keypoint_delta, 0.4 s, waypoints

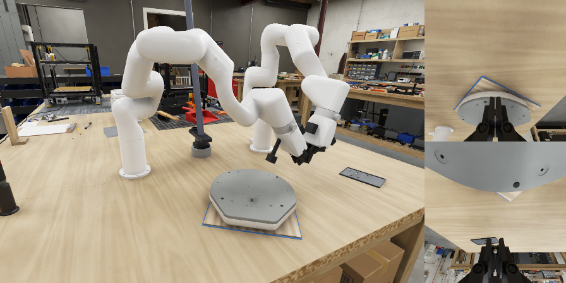R 313 329 753, 50 83 24, -44 0 90, 11. L 357 333 774, -32 93 -16, 44 0 -90, 2. Camera 456, 1 34 94, 100 -2 0

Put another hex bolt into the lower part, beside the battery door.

R504506502499501500499501500 L500500500498500504502500496
